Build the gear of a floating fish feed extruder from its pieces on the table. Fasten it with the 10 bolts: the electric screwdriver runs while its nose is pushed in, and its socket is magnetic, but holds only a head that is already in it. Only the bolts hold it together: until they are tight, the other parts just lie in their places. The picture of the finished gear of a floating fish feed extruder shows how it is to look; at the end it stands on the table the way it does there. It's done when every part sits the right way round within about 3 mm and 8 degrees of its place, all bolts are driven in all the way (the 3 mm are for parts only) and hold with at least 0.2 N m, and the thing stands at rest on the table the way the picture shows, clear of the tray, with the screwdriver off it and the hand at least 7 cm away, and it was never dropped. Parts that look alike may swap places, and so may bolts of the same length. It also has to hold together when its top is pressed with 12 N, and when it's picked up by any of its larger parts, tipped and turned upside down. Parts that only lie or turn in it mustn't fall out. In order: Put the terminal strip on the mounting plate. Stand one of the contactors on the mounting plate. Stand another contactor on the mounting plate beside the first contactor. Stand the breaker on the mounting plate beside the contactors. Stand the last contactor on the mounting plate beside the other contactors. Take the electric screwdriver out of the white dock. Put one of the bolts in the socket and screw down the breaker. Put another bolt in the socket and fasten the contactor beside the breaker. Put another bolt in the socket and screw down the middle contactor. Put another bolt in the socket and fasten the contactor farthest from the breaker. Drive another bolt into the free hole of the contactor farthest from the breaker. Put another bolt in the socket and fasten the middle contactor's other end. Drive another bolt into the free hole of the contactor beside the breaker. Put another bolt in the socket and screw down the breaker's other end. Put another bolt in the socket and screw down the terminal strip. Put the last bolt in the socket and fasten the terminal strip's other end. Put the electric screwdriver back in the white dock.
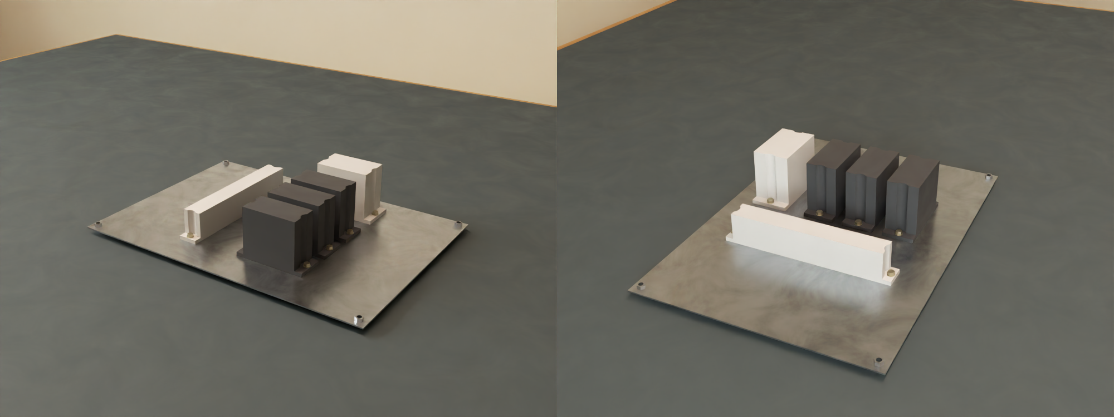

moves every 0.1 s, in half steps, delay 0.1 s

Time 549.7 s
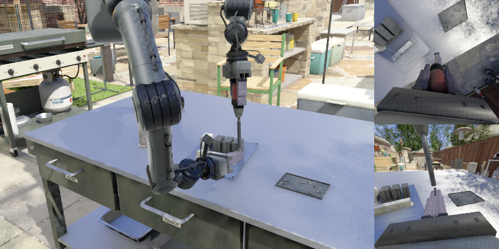C522 R539628502579505562561480424001e482560425 L538590512502597475527476407034e548501599

L499506496
L497504497
R500500500497502503500 L497504497
R500500500491504510500 L500500500
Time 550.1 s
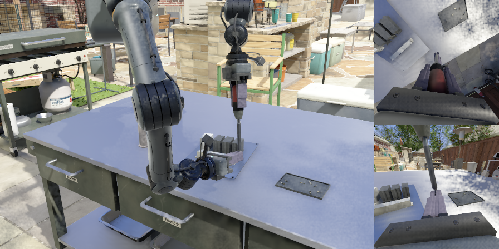C522 R539629502579507561561480423001e482559425 L538591511502597476527476407034e547502597

R499500498488504515500
R499500496484504523500
R495500497481506526500
R493498496479506525500
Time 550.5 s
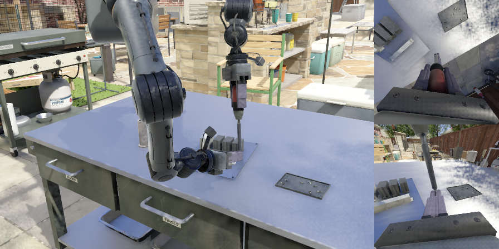C522 R538629501579527555561480423001e484551418 L538591511503597475527476407034e547502598

R494498498482504520500 L500500500498480506500
L500500500498438516500
L500498500498406524500
L500498500499398529500e497530503
